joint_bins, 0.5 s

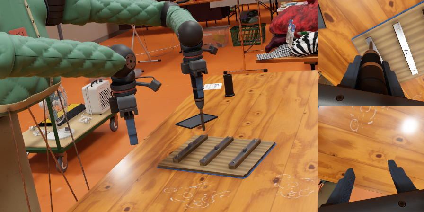R joints 95 54 -112 126 -99 74 44, 600 -212 202, 0 0 -100, 50 -87 1, 60. L joints 67 54 -80 120 74 -89 104, 644 225 186, 0 0 -100, 64 -77 0, 35. Torso joints 756. Camera 1190 -1274 635, -41 87 -29, 91 38 -15

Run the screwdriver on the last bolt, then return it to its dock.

128 128 128 128 128 128 128 139 128 128 128 128 128 128 128 58 128
